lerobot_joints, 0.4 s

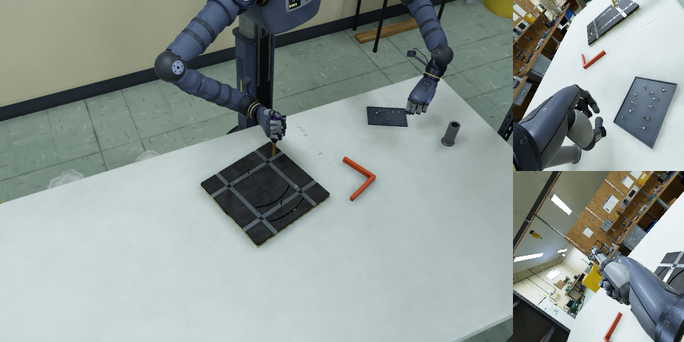R joints 43 74 -108 122 104 83 41, 434 -292 235, 79 61 12, 59 -79 14, 0, tips 66 95 80, 22 36 70, 5 31 61, -11 29 60, -29 43 73. L joints 53 43 -68 78 -84 56 122, 556 189 76, 0 0 -100, -22 97 0, 1, tips 17 -35 106, 18 -59 108, 6 -44 74, -10 -40 66, -21 -39 59. Torso joints 738. Base. Camera 1246 -1119 1369, -49 41 -77, 64 77 0
{"right_j1.pos": 42.7, "right_j2.pos": 74.4, "right_j3.pos": -107.5, "right_j4.pos": 121.5, "right_j5.pos": 104.0, "right_j6.pos": 82.6, "right_j7.pos": 40.7, "right_grip.pos": 0, "right_thumb_x.pos": 66.1, "right_thumb_y.pos": 95.0, "right_thumb_z.pos": 79.9, "right_index_x.pos": 21.7, "right_index_y.pos": 36.3, "right_index_z.pos": 69.9, "right_middle_x.pos": 5.4, "right_middle_y.pos": 31.0, "right_middle_z.pos": 61.5, "right_ring_x.pos": -10.9, "right_ring_y.pos": 28.9, "right_ring_z.pos": 59.8, "right_little_x.pos": -28.7, "right_little_y.pos": 42.9, "right_little_z.pos": 72.8, "left_j1.pos": 53.1, "left_j2.pos": 43.2, "left_j3.pos": -67.9, "left_j4.pos": 77.7, "left_j5.pos": -83.8, "left_j6.pos": 56.4, "left_j7.pos": 122.4, "left_grip.pos": 1, "left_thumb_x.pos": 17.4, "left_thumb_y.pos": -35.1, "left_thumb_z.pos": 106.0, "left_index_x.pos": 18.2, "left_index_y.pos": -58.5, "left_index_z.pos": 108.0, "left_middle_x.pos": 6.2, "left_middle_y.pos": -43.6, "left_middle_z.pos": 74.3, "left_ring_x.pos": -9.9, "left_ring_y.pos": -39.9, "left_ring_z.pos": 66.0, "left_little_x.pos": -21.1, "left_little_y.pos": -38.6, "left_little_z.pos": 59.5, "t1.pos": 738.1, "forward.pos": 0.0, "left.pos": 0.0, "turn_left.pos": 0.0}

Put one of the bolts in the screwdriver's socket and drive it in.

{"right_j1.pos": 40.1, "right_j2.pos": 71.5, "right_j3.pos": -107.8, "right_j4.pos": 115.9, "right_j5.pos": 102.6, "right_j6.pos": 85.1, "right_j7.pos": 43.2, "right_grip.pos": 0, "right_thumb_x.pos": 64.0, "right_thumb_y.pos": 96.0, "right_thumb_z.pos": 80.1, "right_index_x.pos": 21.8, "right_index_y.pos": 36.7, "right_index_z.pos": 66.7, "right_middle_x.pos": 5.3, "right_middle_y.pos": 32.4, "right_middle_z.pos": 58.6, "right_ring_x.pos": -11.0, "right_ring_y.pos": 30.1, "right_ring_z.pos": 57.3, "right_little_x.pos": -28.8, "right_little_y.pos": 43.0, "right_little_z.pos": 71.9, "left_j1.pos": 52.9, "left_j2.pos": 43.0, "left_j3.pos": -68.0, "left_j4.pos": 77.5, "left_j5.pos": -83.9, "left_j6.pos": 56.1, "left_j7.pos": 122.2, "left_grip.pos": 1, "left_thumb_x.pos": 17.3, "left_thumb_y.pos": -35.4, "left_thumb_z.pos": 106.4, "left_index_x.pos": 18.3, "left_index_y.pos": -58.0, "left_index_z.pos": 108.0, "left_middle_x.pos": 6.1, "left_middle_y.pos": -44.1, "left_middle_z.pos": 74.2, "left_ring_x.pos": -9.8, "left_ring_y.pos": -39.9, "left_ring_z.pos": 65.8, "left_little_x.pos": -20.9, "left_little_y.pos": -38.6, "left_little_z.pos": 59.5, "t1.pos": 738.2, "forward.pos": 0.0, "left.pos": 0.0, "turn_left.pos": 0.0}
